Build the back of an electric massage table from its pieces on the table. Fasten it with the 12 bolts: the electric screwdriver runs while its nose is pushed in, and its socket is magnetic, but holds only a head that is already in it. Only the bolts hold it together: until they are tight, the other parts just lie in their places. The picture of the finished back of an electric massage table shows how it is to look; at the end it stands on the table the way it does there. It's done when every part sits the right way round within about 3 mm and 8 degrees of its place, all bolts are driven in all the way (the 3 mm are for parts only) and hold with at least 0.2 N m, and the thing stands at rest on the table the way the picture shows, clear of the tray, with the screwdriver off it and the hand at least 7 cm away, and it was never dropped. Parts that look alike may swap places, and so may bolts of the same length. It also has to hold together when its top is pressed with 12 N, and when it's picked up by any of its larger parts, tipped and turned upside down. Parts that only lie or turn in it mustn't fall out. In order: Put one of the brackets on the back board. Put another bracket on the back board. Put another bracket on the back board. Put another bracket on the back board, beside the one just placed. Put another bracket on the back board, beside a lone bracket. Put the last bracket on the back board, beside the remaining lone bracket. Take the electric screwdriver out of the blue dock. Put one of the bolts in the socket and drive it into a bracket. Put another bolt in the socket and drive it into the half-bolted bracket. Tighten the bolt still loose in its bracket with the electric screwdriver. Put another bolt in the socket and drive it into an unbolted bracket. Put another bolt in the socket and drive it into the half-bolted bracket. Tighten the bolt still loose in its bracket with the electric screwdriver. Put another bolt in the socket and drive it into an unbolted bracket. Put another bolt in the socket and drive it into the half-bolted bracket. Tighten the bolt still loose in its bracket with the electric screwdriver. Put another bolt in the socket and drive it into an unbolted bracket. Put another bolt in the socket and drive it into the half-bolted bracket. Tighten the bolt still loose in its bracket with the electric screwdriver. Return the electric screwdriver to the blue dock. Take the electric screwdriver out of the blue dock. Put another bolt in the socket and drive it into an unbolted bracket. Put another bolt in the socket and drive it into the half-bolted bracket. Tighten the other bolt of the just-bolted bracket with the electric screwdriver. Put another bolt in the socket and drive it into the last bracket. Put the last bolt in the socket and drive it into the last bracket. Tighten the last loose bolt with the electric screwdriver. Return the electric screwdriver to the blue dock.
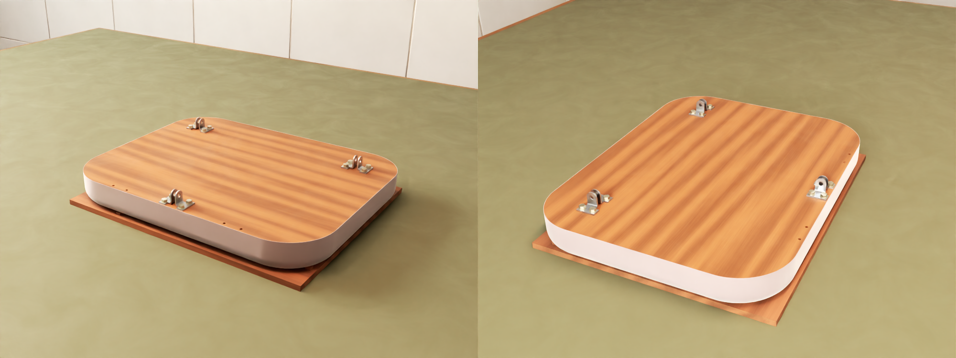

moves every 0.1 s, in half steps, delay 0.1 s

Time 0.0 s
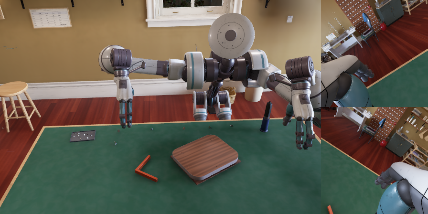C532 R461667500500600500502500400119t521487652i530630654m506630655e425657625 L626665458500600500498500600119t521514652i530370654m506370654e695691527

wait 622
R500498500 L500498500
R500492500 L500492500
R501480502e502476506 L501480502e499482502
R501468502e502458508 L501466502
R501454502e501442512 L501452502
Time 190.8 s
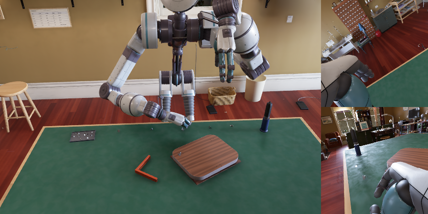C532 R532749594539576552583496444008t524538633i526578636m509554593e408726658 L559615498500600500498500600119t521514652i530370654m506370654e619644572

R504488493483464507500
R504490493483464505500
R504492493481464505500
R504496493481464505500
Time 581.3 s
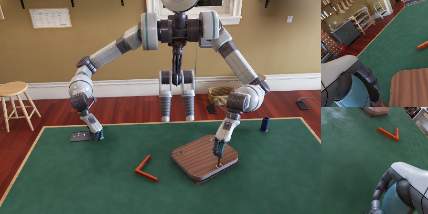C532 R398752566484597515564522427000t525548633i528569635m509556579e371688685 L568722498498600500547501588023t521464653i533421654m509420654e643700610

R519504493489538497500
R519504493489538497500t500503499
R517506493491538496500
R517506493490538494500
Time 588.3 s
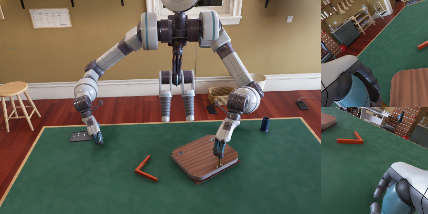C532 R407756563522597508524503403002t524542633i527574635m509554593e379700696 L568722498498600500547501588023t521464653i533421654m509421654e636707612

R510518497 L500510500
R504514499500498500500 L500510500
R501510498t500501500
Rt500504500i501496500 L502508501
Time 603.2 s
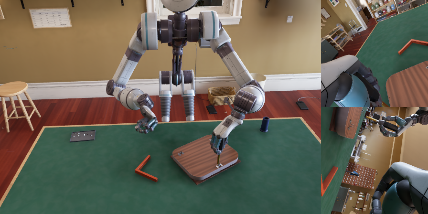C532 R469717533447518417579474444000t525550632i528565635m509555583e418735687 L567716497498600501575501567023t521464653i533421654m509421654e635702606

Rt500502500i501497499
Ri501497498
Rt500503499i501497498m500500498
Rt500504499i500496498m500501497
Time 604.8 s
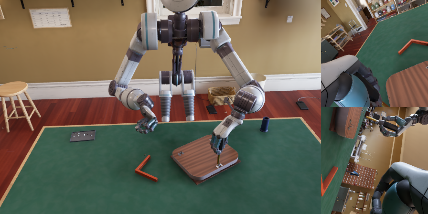C532 R469717533447518417579474444000t524552632i528564635m509555581e418735687 L567715497498600501575501567023t521464653i533421654m509421654e635702606

hold
hold
hold
hold
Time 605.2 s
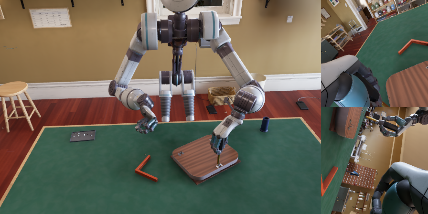C532 R469717533447518417579474444000t524552632i528564635m509555581e418735687 L567715497498600501575501567023t521464653i533421654m509421654e635702606

hold
hold
hold
hold
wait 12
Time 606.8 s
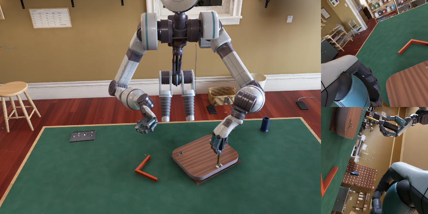C532 R469717533447518417579474444000t524552632i528564635m509555581e418735687 L567715497498600501575501567023t521464653i533421654m509421654e635702606

hold
hold
hold
hold
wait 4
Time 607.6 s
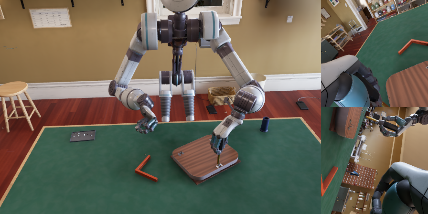C532 R469717533447518417579474444000t524552632i528564635m509555581e418735687 L567715497498600501575501567023t521464653i533421654m509421654e635702606

hold
hold
hold
hold
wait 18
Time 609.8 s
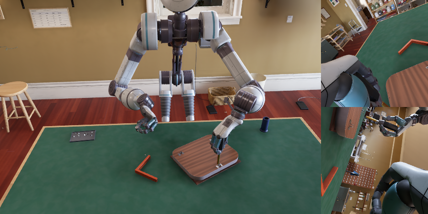C532 R469717533447518417579474444000t524552632i528564635m509555581e418735687 L567715497498600501575501567023t521464653i533421654m509421654e635702606

hold
hold
hold
hold
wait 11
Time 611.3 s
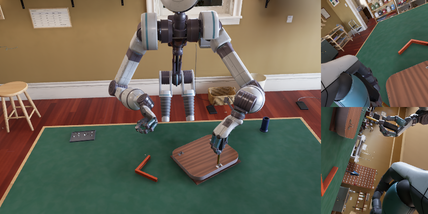C532 R469717533447518417579474444000t524552632i528564635m509555581e418735687 L567715497498600501575501567023t521464653i533421654m509421654e635702606

hold
hold
hold
hold
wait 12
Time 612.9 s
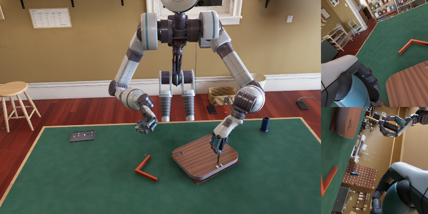C532 R469717533447518417579474444000t524552632i528564635m509555581e418735687 L567715497498600501575501567023t521464653i533421654m509421654e635702606

hold
hold
hold
hold
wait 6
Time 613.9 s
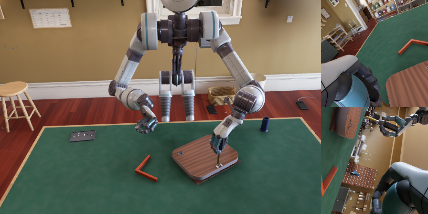C532 R469717533447518417579474444000t524552632i528564635m509555581e418735687 L567715497498600501575501567023t521464653i533421654m509421654e635702606

hold
hold
hold
hold
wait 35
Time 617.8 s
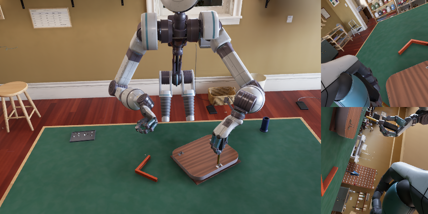C532 R469717533447518417579474444000t524552632i528564635m509555581e418735687 L567715497498600501575501567023t521464653i533421654m509421654e635702606

hold
hold
hold
hold
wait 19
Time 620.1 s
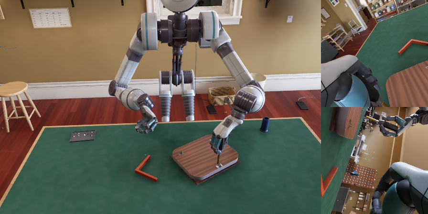C532 R469717533447518417579474444000t524552632i528564635m509555581e418735687 L567715497498600501575501567023t521464653i533421654m509421654e635702606

hold
hold
hold
hold
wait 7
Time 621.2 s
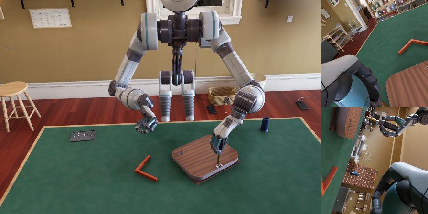C532 R469717533447518417579474444000t524552632i528564635m509555581e418735687 L567715497498600501575501567023t521464653i533421654m509421654e635702606

hold
hold
hold
hold
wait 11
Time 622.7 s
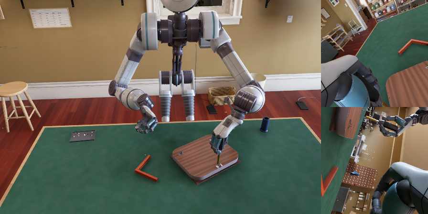C532 R469717533447518417579474444000t524552632i528564635m509555581e418735687 L567715497498600501575501567023t521464653i533421654m509421654e635702606

hold
hold
hold
hold
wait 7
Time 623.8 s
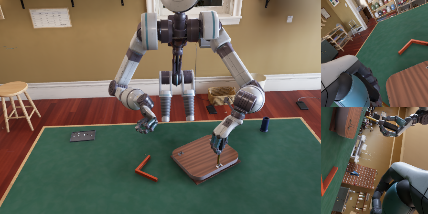C532 R469717533447518417579474444000t524552632i528564635m509555581e418735687 L567715497498600501575501567023t521464653i533421654m509421654e635702606

hold
hold
hold
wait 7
L499498502
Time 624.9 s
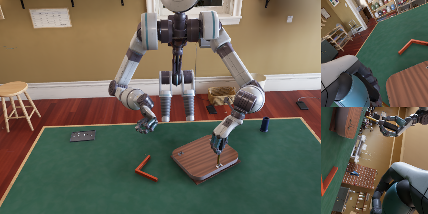C532 R469717533447518417579474444000t524552632i528564635m509555581e418735687 L567715497498600501575501567023t521464653i533421654m509421654e635702606

L499500504
L500506508
L501510510
L499514511
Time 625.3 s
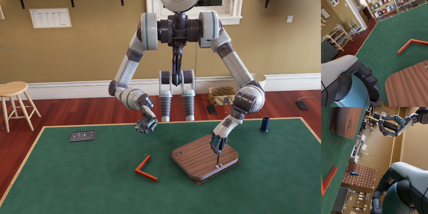C532 R469717533447518417579474444000t524552632i528564635m509555581e418735687 L567717499498600501575501567023t521464653i533421654m509421654e636703607

L498514509
L500512506502500499500
R500500500 L499508504
L499504502
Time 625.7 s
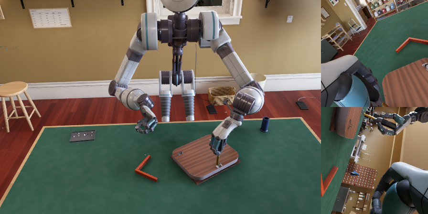C532 R469717533447518417579474444000t524552632i528564635m509555581e418735687 L567720500498600501575500567023t521464653i533421654m509421654e636704608

hold
L500498500
L500498500
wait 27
L500500500
hold
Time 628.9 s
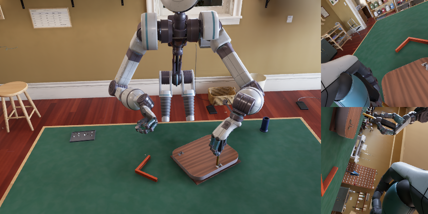C532 R469717533447518417579474444000t524552632i528564635m509555581e418735687 L567720500498600501575501567023t521464653i533421654m509421654e636704609

hold
L500498500
L501500502
hold
L500500500
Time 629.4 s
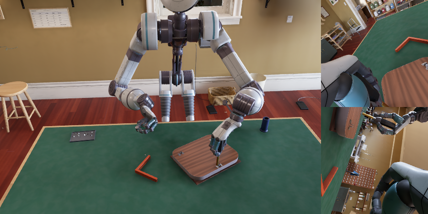C532 R469717533447518417579474444000t524552632i528564635m509555581e418735687 L567721500498600502575500567023t521464653i533421654m509421654e636704609

hold
L498500501
hold
L499500502
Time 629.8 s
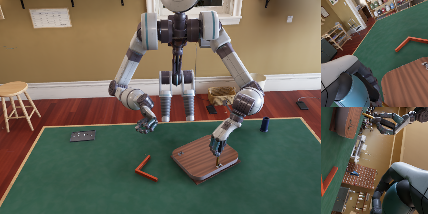C532 R469717533447518417579474444000t524552632i528564635m509555581e418735687 L566721500498600502575500567023t521464653i533421654m509421654e636705609

L500500500
hold
hold
hold
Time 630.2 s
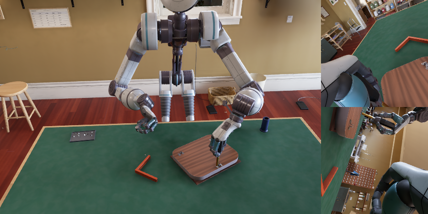C532 R469717533447518417579474444000t524552632i528564635m509555581e418735687 L566722500498600501575500567023t521464653i533421654m509421654e636705609

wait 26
L501500502
L501502502
L500504500
L500508500
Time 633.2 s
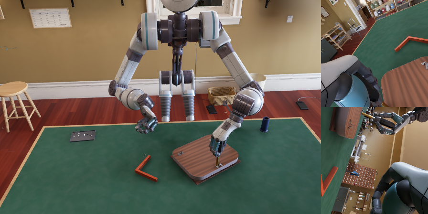C532 R469717533447518417579474444000t524552632i528564635m509555581e418735687 L567722500498600501575501567022t521464653i533421654m509421654e636705609

L500510500
L500512500
L500512500
hold
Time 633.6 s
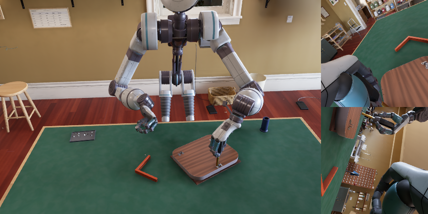C532 R469717533447518417579474444000t524552632i528564635m509555581e418735687 L567723500498600501575501567022t521464653i533421654m508421654e636705609

hold
L501508502
hold
L501508502
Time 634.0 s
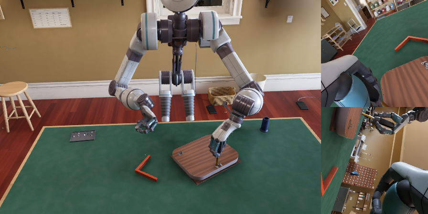C532 R469717533447518417579474444000t524552632i528564635m509555581e418735687 L566723500498600501575501567022t522464653i533421654m508421654e636705609

hold
L498508499
hold
L501508498
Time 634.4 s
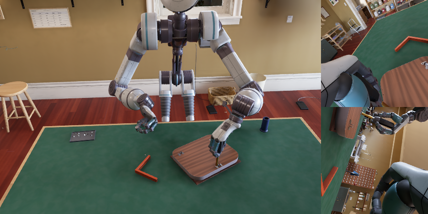C532 R469717533447518417579474444000t524552632i528564635m509555581e418735687 L566723500498600501575501567022t521464653i533421654m508421654e636705610

hold
hold
hold
L502506501
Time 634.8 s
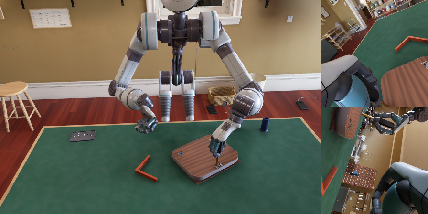C532 R469717533447518417579474444000t524552632i528564635m509555581e418735687 L566723500498600501575501567022t522464653i533421654m508421654e635705609

L502502501
L501498502
L500490500
L500482500
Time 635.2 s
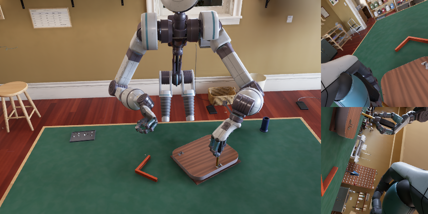C532 R469717533447518417579474444000t524552632i528564635m509555581e418735687 L566722500498600501575501567023t522464653i533421654m508421654e636705609

L500474500
L500470500
L500474500
L500480500
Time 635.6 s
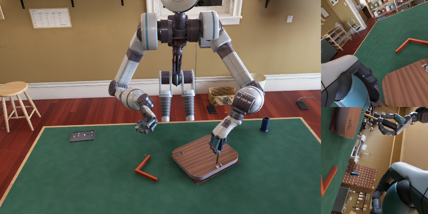C532 R469717533447518417579474444000t524552632i528564635m509555581e418735687 L566717500498600501575501567023t522464653i533421654m508421654e636703608

L500488500
hold
hold
hold
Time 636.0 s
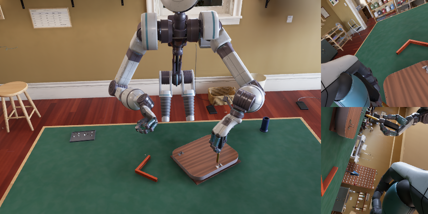C532 R469717533447518417579474444000t524552632i528564635m509555581e418735687 L566716500498600501575500567023t522464653i533421654m508421654e636703607

hold
hold
hold
hold
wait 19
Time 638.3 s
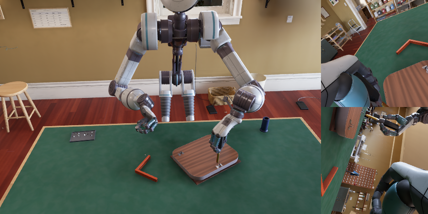C532 R469717533447518417579474444000t524552632i528564635m509555581e418735687 L566716500498600501575500567023t522464653i533421654m508421654e636703607

hold
hold
hold
hold
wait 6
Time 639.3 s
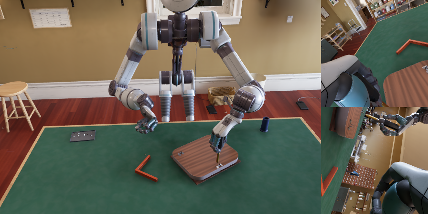C532 R469717533447518417579474444000t524552632i528564635m509555581e418735687 L566716500498600501575500567023t522464653i533421654m508421654e636703607

hold
hold
hold
hold
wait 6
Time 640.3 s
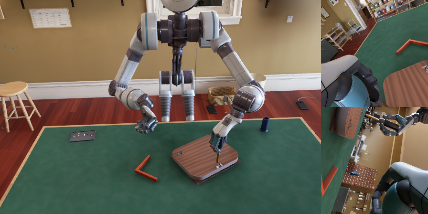C532 R469717533447518417579474444000t524552632i528564635m509555581e418735687 L566716500498600501575500567023t522464653i533421654m508421654e636703607

hold
hold
hold
hold
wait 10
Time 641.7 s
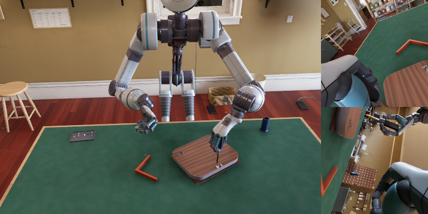C532 R469717533447518417579474444000t524552632i528564635m509555581e418735687 L566716500498600501575500567023t522464653i533421654m508421654e636703607

hold
hold
hold
hold
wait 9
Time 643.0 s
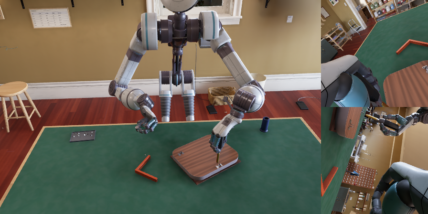C532 R469717533447518417579474444000t524552632i528564635m509555581e418735687 L566716500498600501575500567023t522464653i533421654m508421654e636703607

hold
hold
hold
hold
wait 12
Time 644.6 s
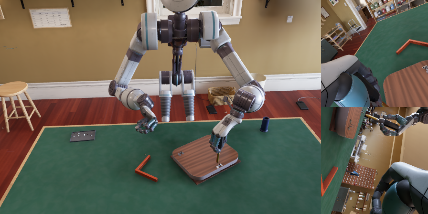C532 R469717533447518417579474444000t524552632i528564635m509555581e418735687 L566716500498600501575500567023t522464653i533421654m508421654e636703607

hold
hold
hold
hold
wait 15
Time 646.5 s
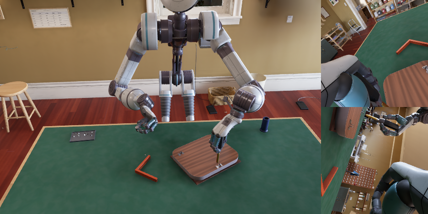C532 R469717533447518417579474444000t524552632i528564635m509555581e418735687 L566716500498600501575500567023t522464653i533421654m508421654e636703607

hold
hold
hold
hold
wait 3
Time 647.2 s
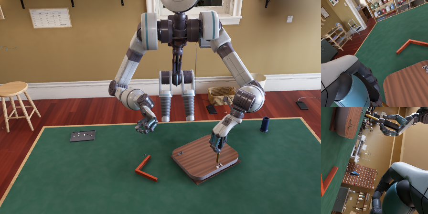C532 R469717533447518417579474444000t524552632i528564635m509555581e418735687 L566716500498600501575500567023t522464653i533421654m508421654e636703607

hold
hold
hold
hold
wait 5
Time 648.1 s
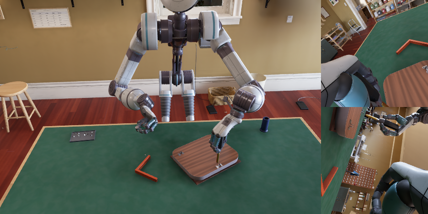C532 R469717533447518417579474444000t524552632i528564635m509555581e418735687 L566716500498600501575500567023t522464653i533421654m508421654e636703607

hold
hold
hold
hold
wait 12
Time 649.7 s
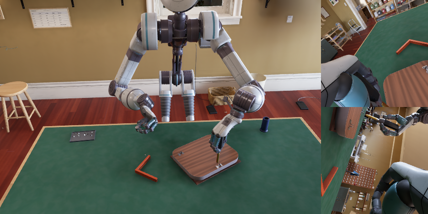C532 R469717533447518417579474444000t524552632i528564635m509555581e418735687 L566716500498600501575500567023t522464653i533421654m508421654e636703607

hold
hold
hold
hold
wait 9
